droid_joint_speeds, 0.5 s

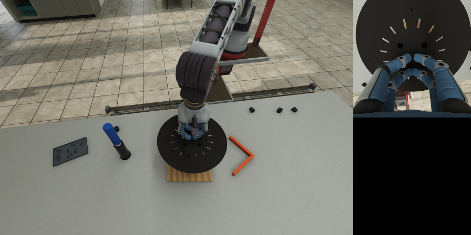R joints 32 57 45 0 78 66, 936 -395 200, 0 1 -100, -14 -99 -1, 2, tips 18 -8 147, 18 10 147, -18 6 146, -18 -5 146. Torso joints 380. Base. Camera 1234 -475 672, -62 6 -78, 13 99 -3

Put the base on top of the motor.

[0.01, 0.02, 0.00, 0.00, -0.03, -0.01, 1.00, 0.000, 0.000, 0.000, 0.000, 0.000, 0.000, 0.000, 0.000, 0.000, 0.000, 0.000, 0.000, 0.000, 0.000, 0.000, 0.000]
